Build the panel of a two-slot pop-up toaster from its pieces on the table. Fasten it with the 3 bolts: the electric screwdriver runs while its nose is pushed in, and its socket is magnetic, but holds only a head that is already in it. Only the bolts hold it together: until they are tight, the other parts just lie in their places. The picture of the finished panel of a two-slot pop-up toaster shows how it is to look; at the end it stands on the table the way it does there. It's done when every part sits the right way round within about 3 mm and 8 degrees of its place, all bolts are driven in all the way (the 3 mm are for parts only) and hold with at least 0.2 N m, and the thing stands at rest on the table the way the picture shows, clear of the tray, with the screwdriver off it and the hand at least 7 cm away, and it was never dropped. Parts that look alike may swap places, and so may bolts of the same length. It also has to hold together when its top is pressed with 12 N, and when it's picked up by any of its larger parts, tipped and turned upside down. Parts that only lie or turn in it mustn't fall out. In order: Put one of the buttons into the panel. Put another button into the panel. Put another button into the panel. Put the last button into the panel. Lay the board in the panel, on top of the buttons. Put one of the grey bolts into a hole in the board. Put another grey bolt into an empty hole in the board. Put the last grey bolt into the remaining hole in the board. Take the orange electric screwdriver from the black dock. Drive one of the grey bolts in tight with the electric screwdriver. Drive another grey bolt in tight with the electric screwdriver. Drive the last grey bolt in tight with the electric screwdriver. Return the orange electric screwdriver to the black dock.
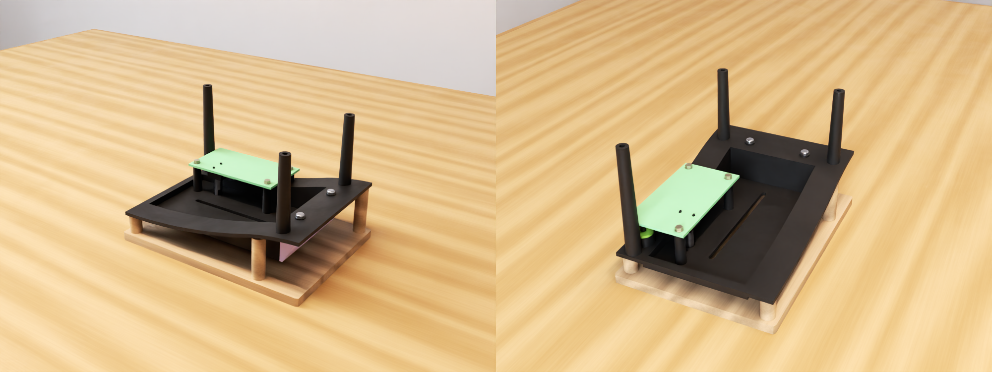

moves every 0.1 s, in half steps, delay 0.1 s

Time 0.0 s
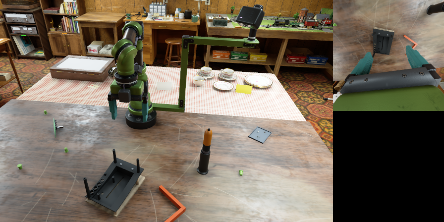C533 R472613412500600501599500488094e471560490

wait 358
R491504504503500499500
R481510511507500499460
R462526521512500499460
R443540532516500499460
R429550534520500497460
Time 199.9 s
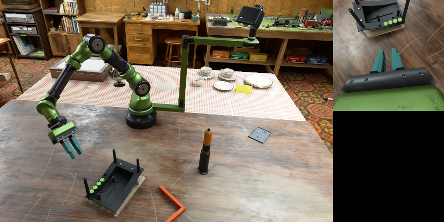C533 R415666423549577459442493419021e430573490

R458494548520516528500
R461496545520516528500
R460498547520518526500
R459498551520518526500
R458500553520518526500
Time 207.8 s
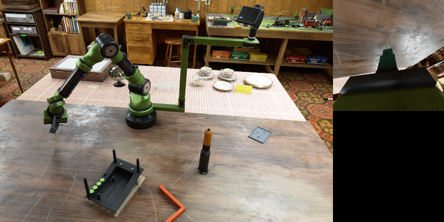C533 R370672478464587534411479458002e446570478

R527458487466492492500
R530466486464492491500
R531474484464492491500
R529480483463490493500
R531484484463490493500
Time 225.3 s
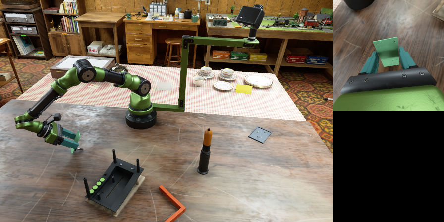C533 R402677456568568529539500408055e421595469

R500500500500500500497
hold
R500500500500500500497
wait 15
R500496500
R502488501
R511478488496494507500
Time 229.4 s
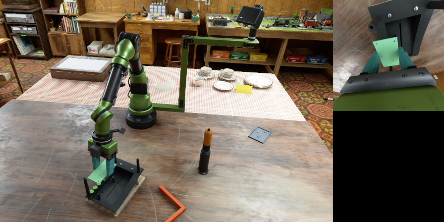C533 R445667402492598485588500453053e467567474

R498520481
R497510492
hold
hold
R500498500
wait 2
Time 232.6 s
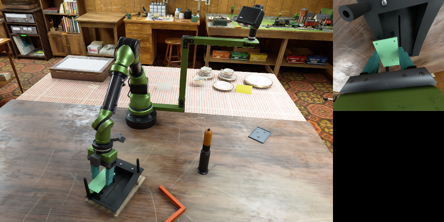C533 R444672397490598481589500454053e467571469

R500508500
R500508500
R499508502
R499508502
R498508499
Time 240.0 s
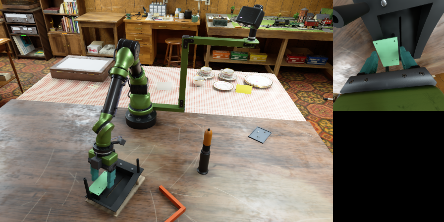C533 R444676397490598481589500454062e467572467

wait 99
R500496500
R500488500
R502466501
R504440502500500500466
R513418505503502499500
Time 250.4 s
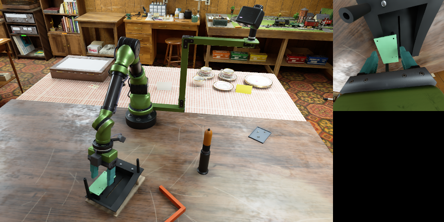C533 R445671397490598481589500454062e467571469

R526408511505506498500
R538412517509508496500
R552420522510508494500
R562430527513510493500
R573436533515512492500
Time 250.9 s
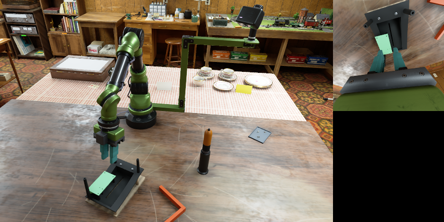C533 R454648402493599488586500449028e471564480

R578444535516512490500
R585450536515512488500
R587458537515514488500
R586464539517514488500
R587470540518514487500
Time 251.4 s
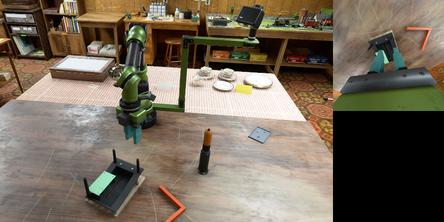C533 R476634412501600502579500439028e475561487

R593476538516514486500
R593482538514516485500
R593486543514516485500
R594488545514514485500
R597488543514514485500
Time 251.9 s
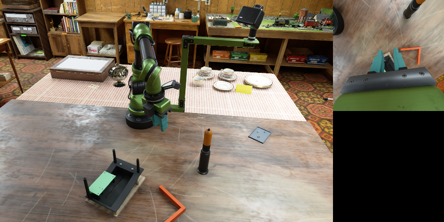C533 R500628423515598515570500429028e478560490

R597492543515516483500
R594496545515516483500
R591500546514514482500
R592504544512514481500
R593508543512516481500
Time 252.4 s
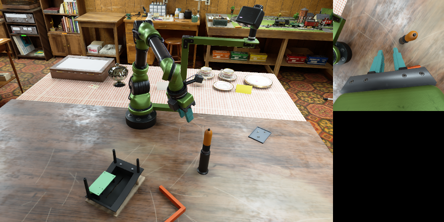C533 R526627435532591525560501420028e480560493

R592510540511516483500
R591512537511514483500
R590512539510514480500
R588514543510516480500
R587516544507516481500
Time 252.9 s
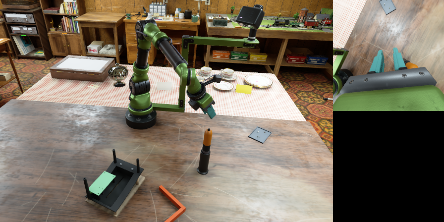C533 R550630447550582528548501412028e483560494

R588518543507516481500
R590520539508516479500
R594524536508514479500
R594526536505514480500
R594530536505514480500
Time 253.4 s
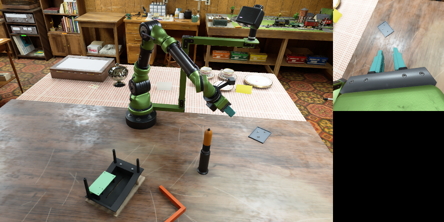C533 R574635458567570527536501407028e487561494

R592536535505516480500
R589542536504514479500
R586544535503514481500
R584550534503514481500e552532473
R583554535503514481500
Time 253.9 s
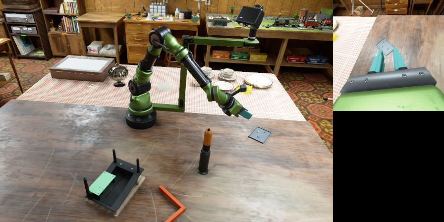C533 R598646468581556520523501403028e497566488

R579560534500512482500e558548465
R573564528499512484500e558556460
R564570524499512484500e560564461
R557578520500510487500e561572464
R542582515499508488500e554576465
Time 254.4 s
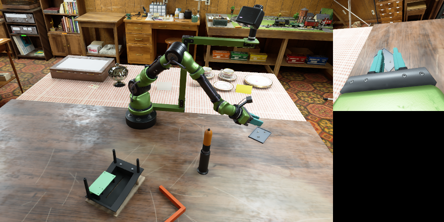C533 R618663477590542511512501401028e513579479

R525582513e540574464
R512564506497502496500e524558470
R504538500
R501518498e503518486
R501508498500500500500
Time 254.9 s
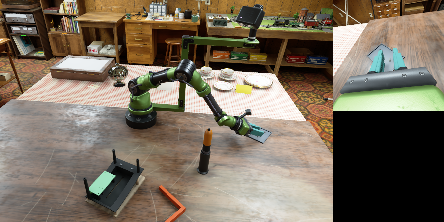C533 R623679479592539508509500400028e523595471

hold
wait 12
R500500500500500500497
R500504500500502500508
R500508500
R499512502500502500497
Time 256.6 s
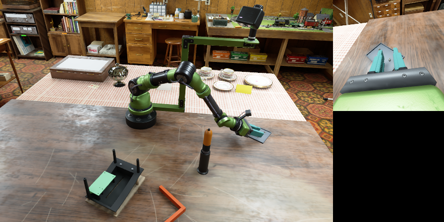C533 R623679479592538508508500400025e523596470

R501512503500502500500
R502512501500502500500
R501510498500502500508
R500510500
R500510500500500500497
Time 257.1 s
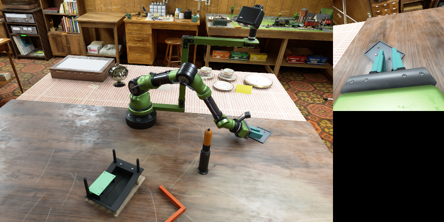C533 R623682479592539506507500400022e524598471

R500508500
R498504499
hold
R500502500500500500508
R500500500500500500497
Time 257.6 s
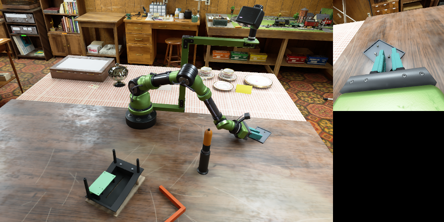C533 R623684479592538506506500400019e525599471

hold
hold
R500500500500500500497
R500500500500500500497
R500500500500500500497
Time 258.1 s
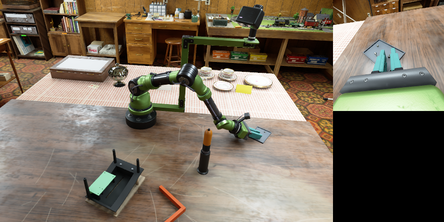C533 R623684479592538506506500400016e525599471

hold
hold
R502500501500500500497
hold
R500500500500500500497
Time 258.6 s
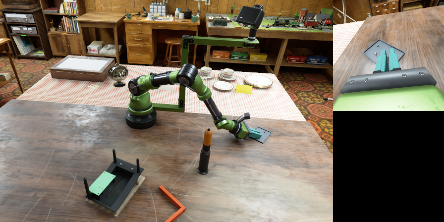C533 R623684479592538506506500400011e525599471

R500500500
hold
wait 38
R498494499
R496484498
R492462498
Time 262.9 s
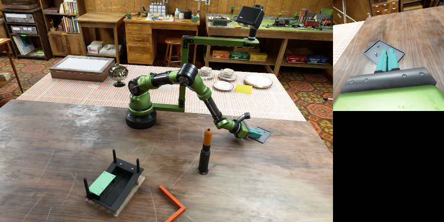C533 R623683479592538506506500400007e525599471

R483440494500498500500
R461432485500496500500
R438434475500494500500
R426440469499494502500
R421446466499494502500
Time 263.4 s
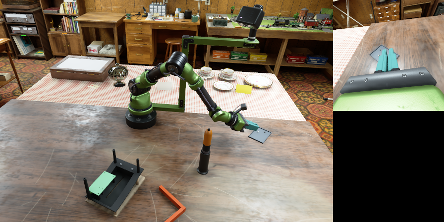C533 R613667475592538509509500400007e513586470

R416456466501492503500e411462482
R413464467501492503500
R413470467501492503500
R413474469501490503500
R411476468500490504500
